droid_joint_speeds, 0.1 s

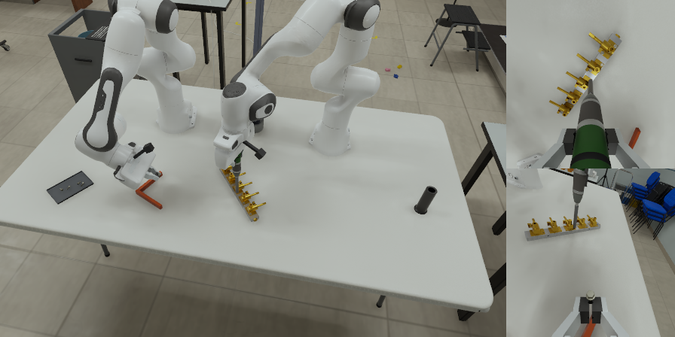R joints 31 20 -37 138 79 77 10, 504 -257 135, 0 88 -48, 97 12 23, 3. L joints 4 4 39 136 -4 41 -62, 428 19 204, 0 0 -100, 95 -31 0, 31. Camera 1295 226 1075, -69 -12 -72, -19 98 2

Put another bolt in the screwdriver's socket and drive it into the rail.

[0.00, 0.07, 0.34, 0.00, 0.51, 0.34, 0.46, 0.99, 0.00, 0.00, 0.00, 0.00, 0.00, 0.00, 0.00, 1.00]
